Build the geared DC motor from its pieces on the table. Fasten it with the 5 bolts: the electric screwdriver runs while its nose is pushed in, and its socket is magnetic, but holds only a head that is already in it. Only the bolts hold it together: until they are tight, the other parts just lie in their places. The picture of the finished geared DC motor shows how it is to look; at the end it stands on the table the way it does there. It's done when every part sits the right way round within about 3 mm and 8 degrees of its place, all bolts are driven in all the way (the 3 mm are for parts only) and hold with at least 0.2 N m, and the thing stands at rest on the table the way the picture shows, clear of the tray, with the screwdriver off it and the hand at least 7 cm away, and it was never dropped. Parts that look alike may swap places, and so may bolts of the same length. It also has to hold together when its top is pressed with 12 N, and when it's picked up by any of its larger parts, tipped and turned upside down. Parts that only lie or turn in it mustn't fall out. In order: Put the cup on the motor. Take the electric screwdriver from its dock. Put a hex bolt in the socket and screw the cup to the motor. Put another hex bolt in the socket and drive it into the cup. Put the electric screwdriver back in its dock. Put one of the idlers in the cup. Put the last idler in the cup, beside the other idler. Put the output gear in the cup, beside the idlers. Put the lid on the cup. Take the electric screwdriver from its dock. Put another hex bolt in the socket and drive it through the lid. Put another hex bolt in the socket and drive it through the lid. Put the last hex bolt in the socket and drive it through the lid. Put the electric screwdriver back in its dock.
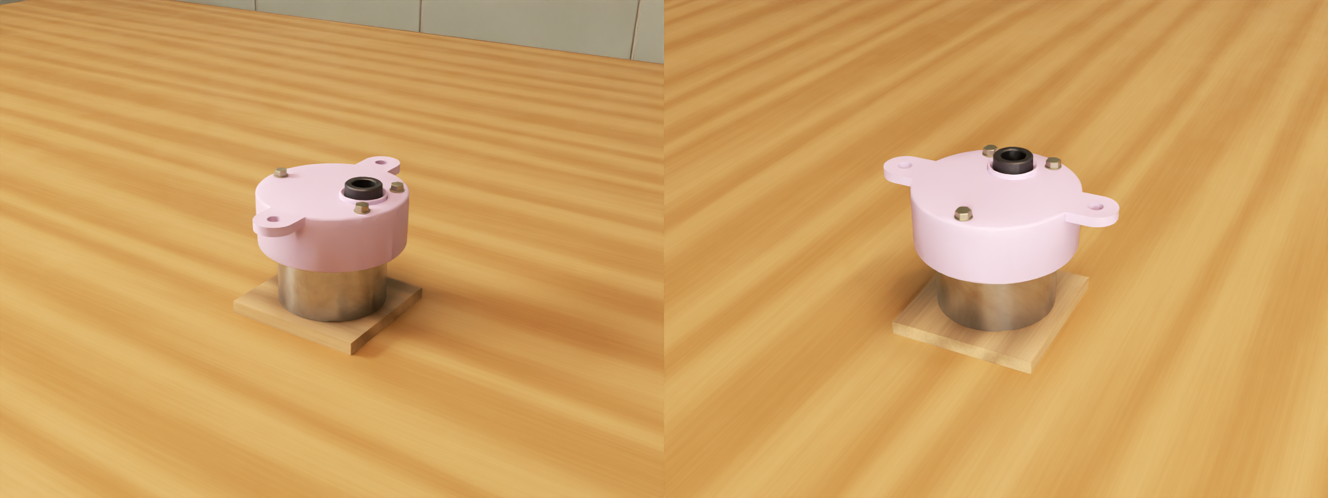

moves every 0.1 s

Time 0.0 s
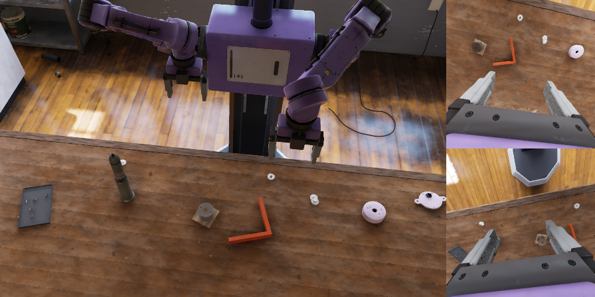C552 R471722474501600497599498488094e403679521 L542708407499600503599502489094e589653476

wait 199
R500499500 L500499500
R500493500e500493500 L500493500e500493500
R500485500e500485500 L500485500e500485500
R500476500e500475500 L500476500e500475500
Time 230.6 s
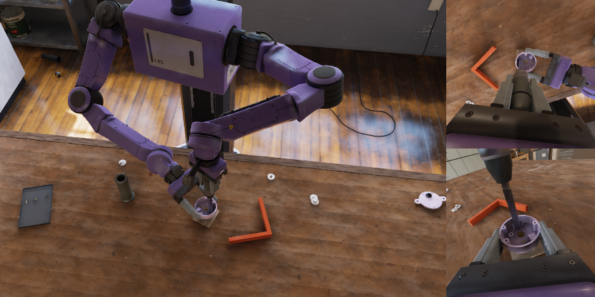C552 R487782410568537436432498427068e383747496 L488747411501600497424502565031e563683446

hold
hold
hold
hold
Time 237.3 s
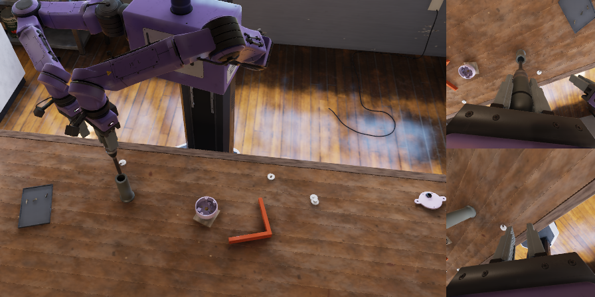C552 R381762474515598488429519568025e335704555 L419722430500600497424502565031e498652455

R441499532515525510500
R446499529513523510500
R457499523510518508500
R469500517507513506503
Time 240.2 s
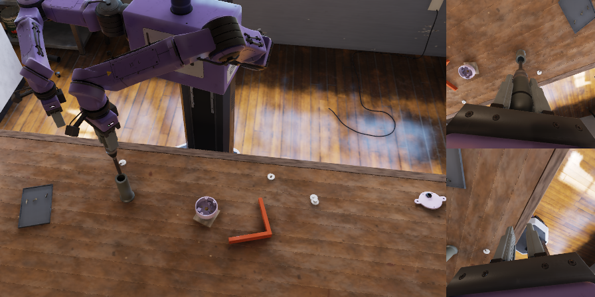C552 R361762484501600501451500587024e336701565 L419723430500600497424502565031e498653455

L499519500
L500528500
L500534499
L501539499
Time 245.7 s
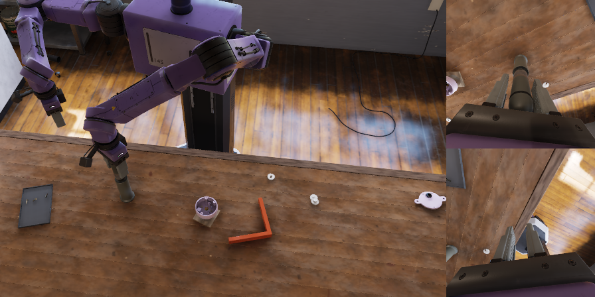C552 R361762484501600501451500587024e336701565 L419754430500600497424502565046e493663449

L500491500
L500481500
L500471501
L500462501
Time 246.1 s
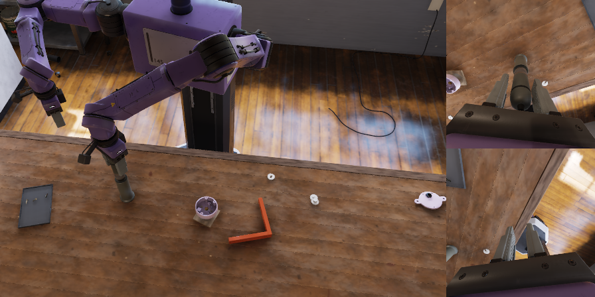C552 R361762484501600501451500587024e336701565 L419749430500600497424502565046e494661450

L501455501
L501454500
L500456500
L500464500
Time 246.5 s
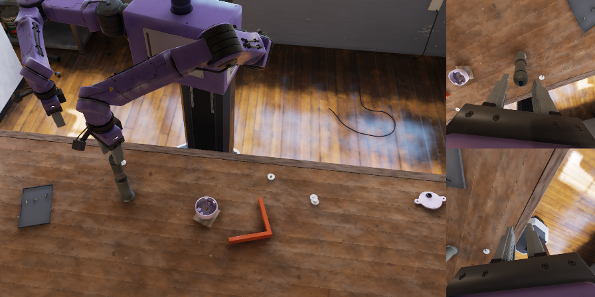C552 R361762484501600501451500587024e336701565 L419735430500600497424502565046e497656453

L500474500
L500484500
hold
L500497500
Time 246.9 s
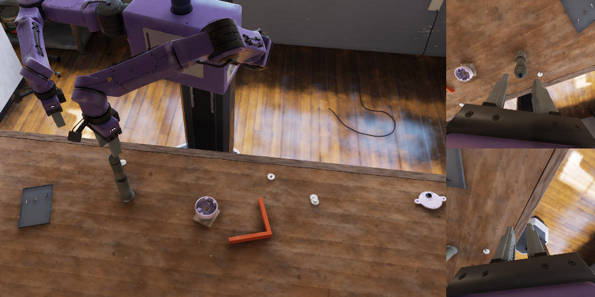C552 R361762484501600501451500587024e336701565 L419728430500600497424502565046e498654454

hold
hold
hold
hold
R500500501 L500500501 B500500497
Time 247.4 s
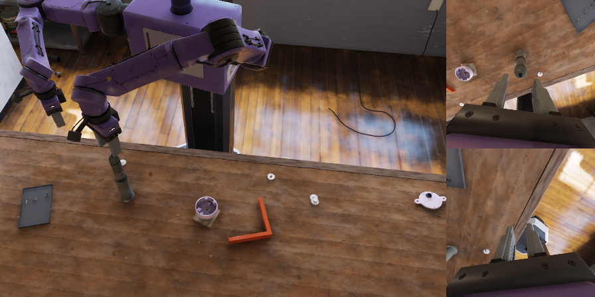C552 R361762484501600501451500587024e336701565 L419728430500600497424502565046e497654454

R498500504500501500500 L497500502500501500500 B500500489
R495500509500502500500 L491500505500503500500 B500500479
R492500516500504500500 L484500508500504500500 B500500468
R490500521500505500500 L479500512500505500500 B500500459
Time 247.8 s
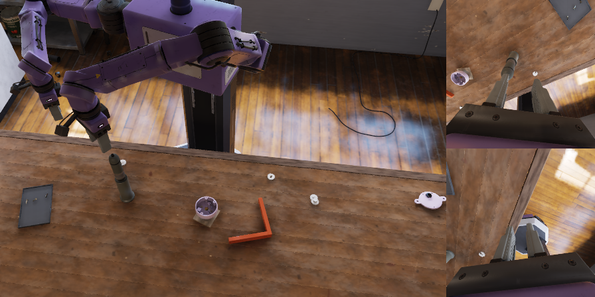C552 R356762494501600501459499591024e339701574 L409728435500600497430502571046e491654453

R490500523500506500500 L478500513500506500500 B500500450
R492499523500506500500 L480500514500506500500 B500500442
R494499522500505500500 L482499514500506500500 B500500435
R496500521500505500500 L484500514500505500500 B500500428
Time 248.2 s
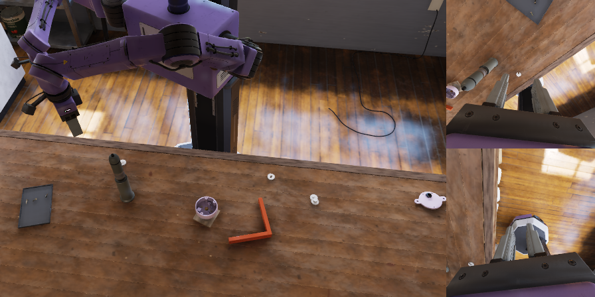C552 R348762521502600501480500598024e350700602 L386728452499600498448502586046e472657454

R497500520500504500500 L486500514500504500500 B500500423
R498500518500504500500 L488500513500504501500 B500500418
R500500516500503500500 L490499512500503501500 B500500415
R501500513501503500500 L493499510500503501500 B500500412
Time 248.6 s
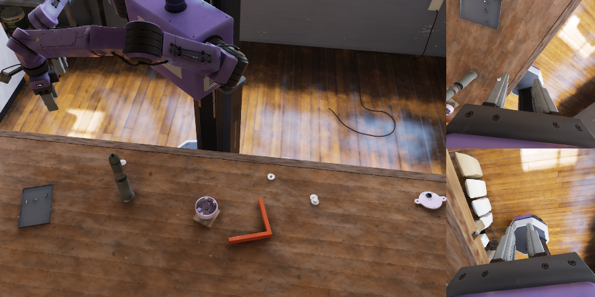C552 R347762556502600500507500600024e372700632 L365728478498600498473501596046e449658459

R502500510501503500500 L495500508 B500500411
R502500507 L497500506500502500500 B500500411
B500500412
B500500413
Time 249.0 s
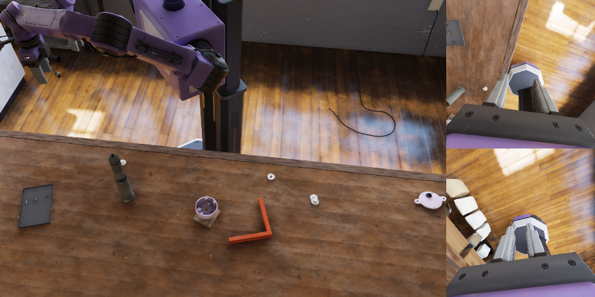C552 R355762587502600500534499594024e399700654 L352728508498600499499501600046e428659468

R500499499 L501500498 B500500417
R499499496500499500500 L502500495500499500500 B500500421
R496499492500498500500 L502500491500498500500 B500500427
R494500489500497500500 L502499488500497500500 B500500433
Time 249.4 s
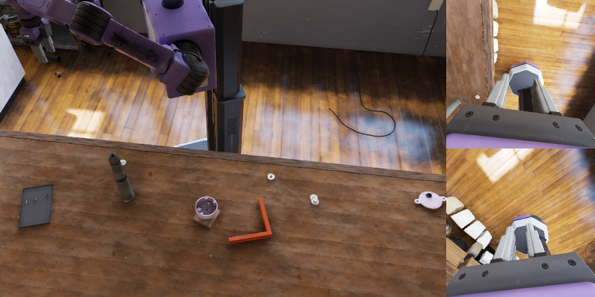C552 R367762610502600500552499585024e425700667 L348728533498600499520502598046e413659479

R492500487500496500500 L501500485500496501500 B500500441
R491500485500496500500 L501500483500496501500 B500500449
R489499484500496500500 L501500480500495500500 B500500458
R488499482500495500500 L501499478500495500500 B500500467
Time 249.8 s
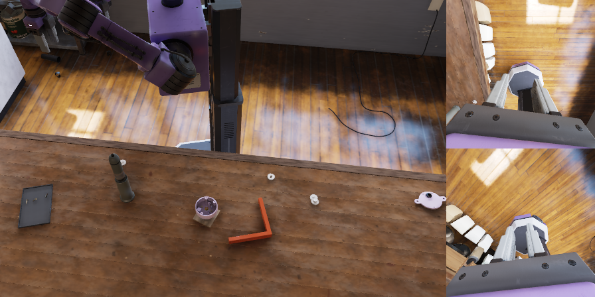C552 R374762619502600499560499580024e438700672 L347728544497600499528502596046e406657484

R486500481500495500500 L500499476500495500500 B500500477
R485500480500494500500 L500500475500495500500 B500500487
R485500480500494500500 L500500474500494500500 B497500496
R486499480500494501500 L500500476500494500500 B487500500
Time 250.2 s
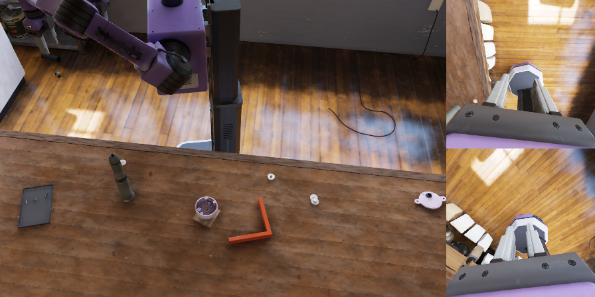C552 R372762617503600499557499582024e435701673 L347728541497600499526502597046e405655482

R489499484 L501499481 B471500501
R496498490500497501500 L505498488500497500500 B456500500
R501498495 L507496493 B445500500
R503498498 B439500500
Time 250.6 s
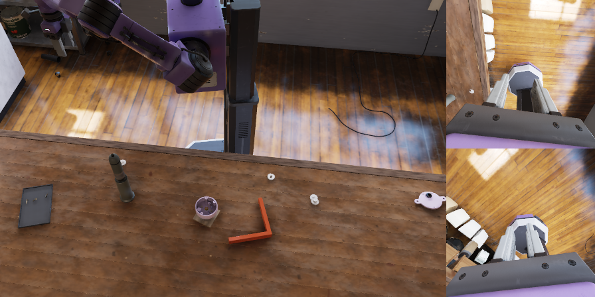C552 R387762615502600500554499584024e444701674 L366728538497600499522501597046e421653480

L501500499 B439500500
B446500500
B458500500
B473500500
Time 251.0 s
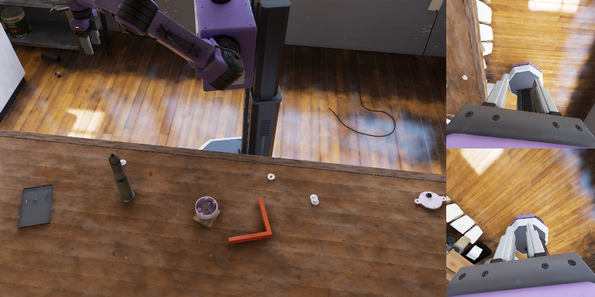C552 R408761617502600500554500584024e466701676 L387727541497600499522502598046e442653482

B488500501
R495502498 L496502498 B498500505
R493501495500499499500 L496502494500499499500 B501500513
R492500490500498500500 L499500488500497500500 B501500522
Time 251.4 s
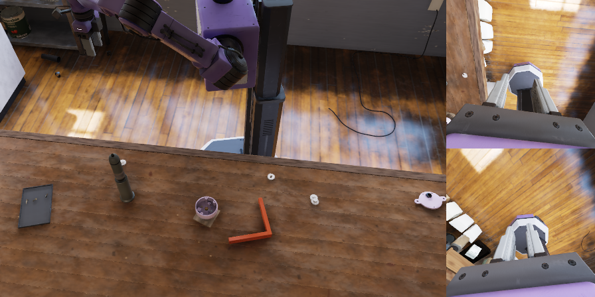C552 R406762615502600499552499585024e466701676 L387728538498600499520502598046e446653481

R492499485500496500500 L503499482500496500500 B500500531
R492499482500495501500 L505498479500495500500 B500500538
R490500480500495500500 L504500478500495500500 B500500546
R490500481500495500500 L503501479500495500500 B500500553
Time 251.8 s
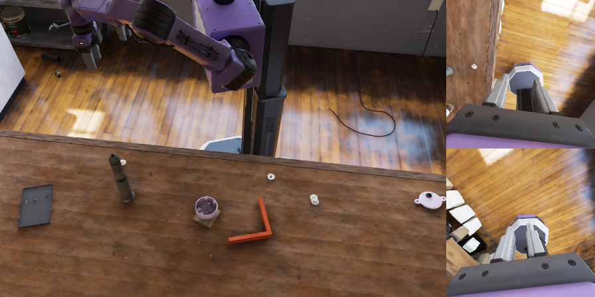C552 R397762597502600500538499593024e448702668 L390728518497600498503502600046e455652471

R491500481500495500500 L504500480500495500500 B500500561
R493499481500495500500e482505489 L506499480500496500500 B500500567
R495499481500496501500 L508499482500496500500 B500500572
R496499483500496500500 L507500483500496500500 B500500577
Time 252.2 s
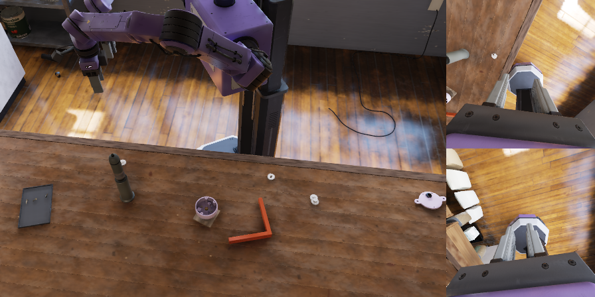C552 R388762569502600500515499599024e422703650 L401728490498600498480502598046e473651459

R498500485500497500500 L507500487500496500500 B500500581
R499500487500497500500 L507500488 B500500585
R500500488500497500500 L507500490500497500500 B500500588
R501499490 L507500492 B500500590
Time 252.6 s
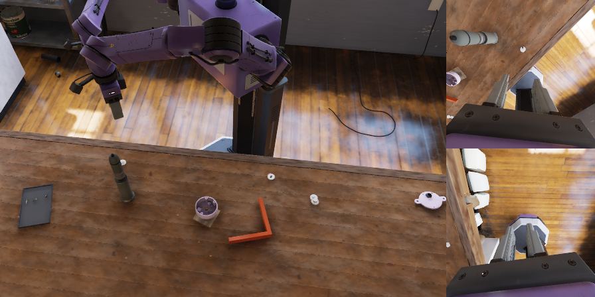C552 R387762535502600501487499599024e397703623 L420728463498600497454502589046e498650451

R501500492500498500500 L506499494500498500500 B500500591
R501500495 L504500496 B500500591
R501500497 B500500591
B500500589
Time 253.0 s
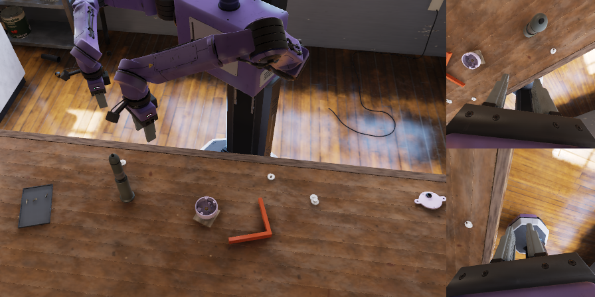C552 R394762503502600502462499592024e381703590 L445728442499600497432502574046e524650450

R500499501 L500500501 B500500587
R499500503 L498499502 B500500584
R497500505500501501500 L495499503500501500500 B500500580
R496500507500502500500 L493499504500502500500 B500500575
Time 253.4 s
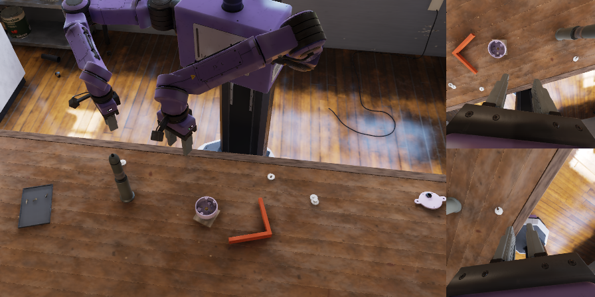C552 R407762478501600502442499582024e375703559 L470728430500600497418501557046e545650456

R495500509500503500500 L491500504500503500500 B500500570
R493500511500503500500 L489500504500503500500 B500500564
R492500512500503500500 L487500504500503500500 B500500558
R490499513500503500500 L485500504500503500500 B500500550
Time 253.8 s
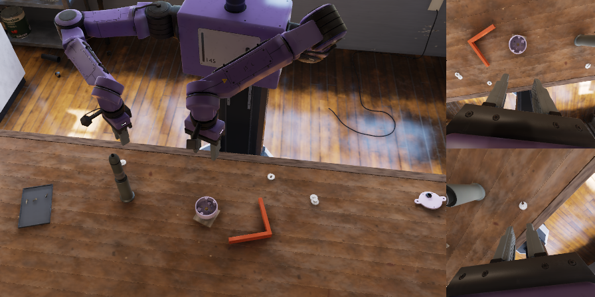C552 R418762464501600502431499573024e374703538 L488728425500600497410502544046e559651463

R489499513500504500500 L483500504500504500500 B500500543
R487500514500504500500 L481500504500504500500 B500500535
R487500515500505500500 L480500504500505500500 B500500527
R486500516500505500500 L479500504500505500500 B500500518
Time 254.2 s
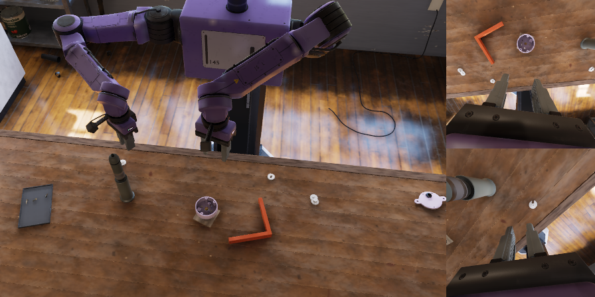C552 R422762460501600502428499569024e375703530 L493728424500600497409501540046e562652468

R485500516500505500500 L479500504500505500500 B500500510
R485500516500505500500 L478499504500505500500
R486500515500504500500 L480499504500504500500
R489500512500504500500 L484500503500504500500
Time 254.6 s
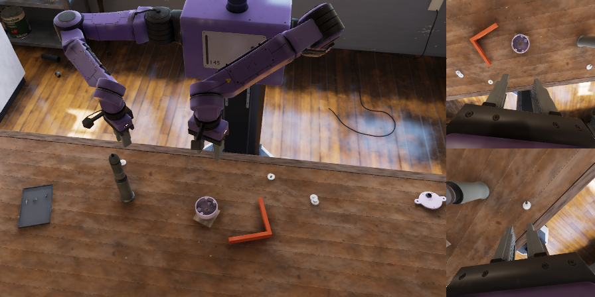C552 R418762464501600502431499572024e375702535 L487728425501600497410502544046e559654468

R493500508 L490500502
R497500504
R499500502 L498500500
hold
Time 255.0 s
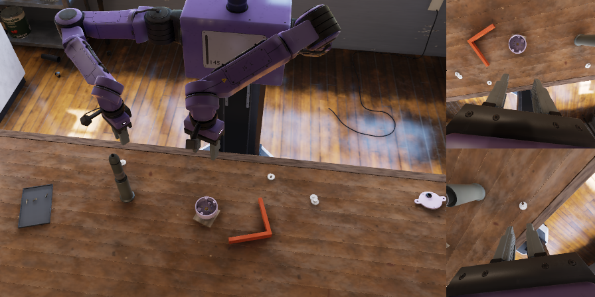C552 R417762466501600502432499573024e374702538 L486728426501600498411502546046e557654468

hold
hold
hold
hold
L501500500
L500500500
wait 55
R500505501
R499511502
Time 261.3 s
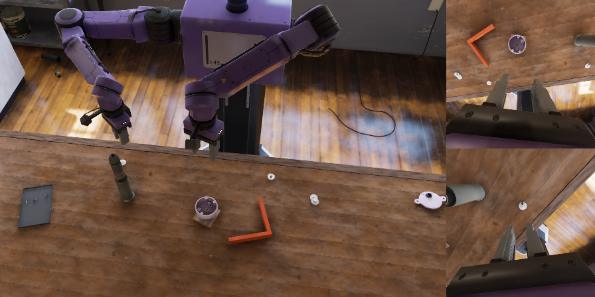C552 R416762466501600502432499573024e374702538 L485728426500600497411502546046e556654468

R498523503
R497533504
R496540504
R496541505
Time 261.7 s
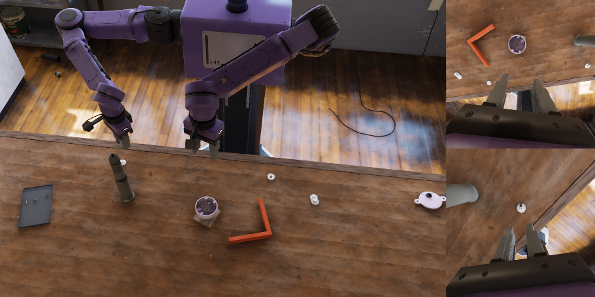C552 R416771467501600502432499573024e374703539 L485728426500600497411502546046e556654468

R497533504
R498523503
hold
R500505501
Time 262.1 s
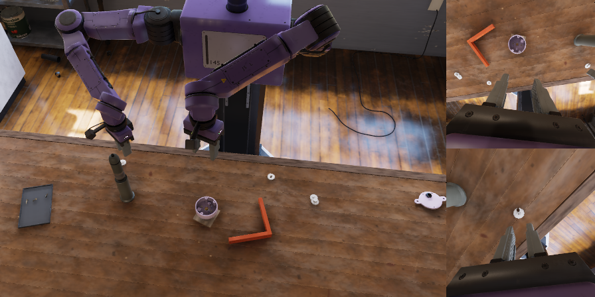C552 R415780468501600502432499573024e375704539 L485728426500600497411502546046e556654468

hold
hold
hold
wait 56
R500500500500501500493
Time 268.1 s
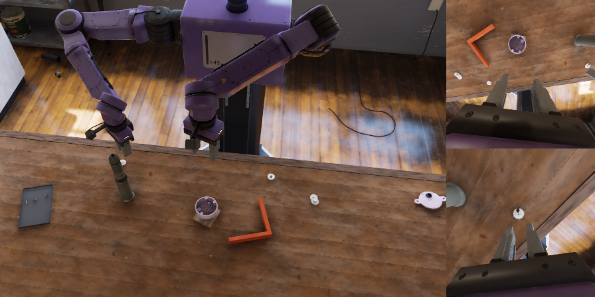C552 R415781468501600502432499573024e375704539 L485728426500600497411502546046e556654468

R500500500500503500500
R500501499500506500500
R500502498500511500500
R500504497500515500500
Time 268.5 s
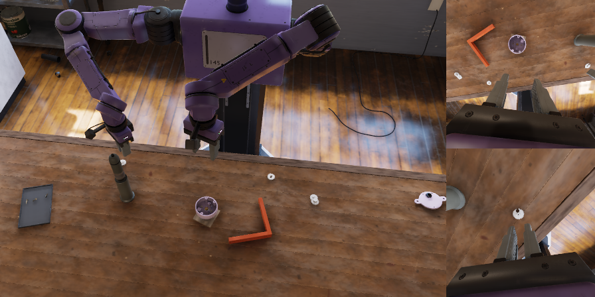C552 R415781468501600502436499577017e375704539 L485728426500600497411502546046e556654468

R499505497500520500500
R499505497500523500500
R499505497500524500500
R499505496500525500500
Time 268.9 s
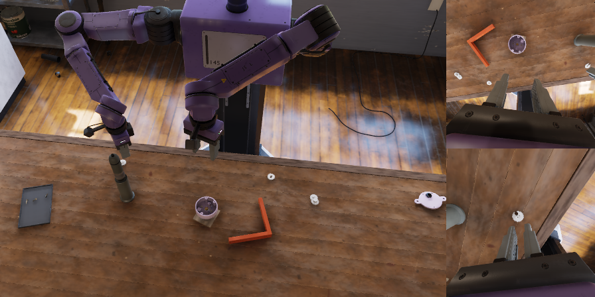C552 R415783466501600502456499590017e375705537 L485728426500600497411502546046e556654468

R499505496500525500500
R499505496500525500500
R499505496500525500500
R499506496500525500500
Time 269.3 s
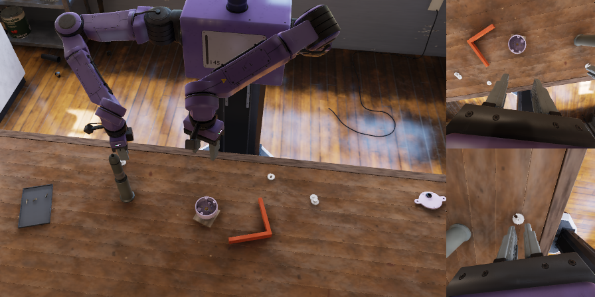C552 R414784465502600501483499599017e375705536 L485728426500600497411502546046e556654468

R499506496500525500500
R500506497500524500500
R500506497500523500500
R499507497500520500500
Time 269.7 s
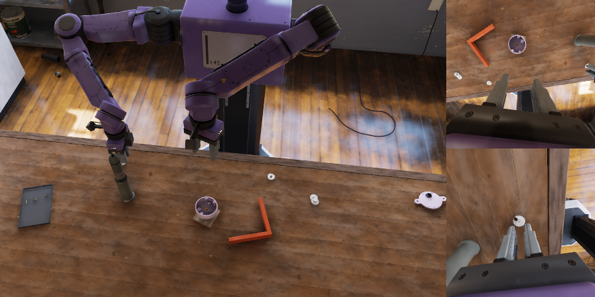C552 R414786463502600500510499599017e375705534 L485728426500600497411502546046e556654468

R499509498500516500500
R499511499500510500500
R500511500500506500500
R500510499
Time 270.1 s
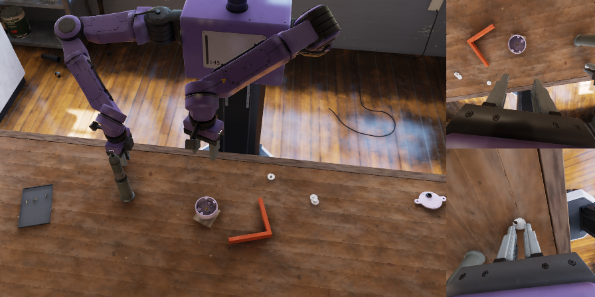C552 R414789463502600500525499597017e375706533 L485728426500600497411502546046e556654468

R500507500
R501505500
R501503500
hold
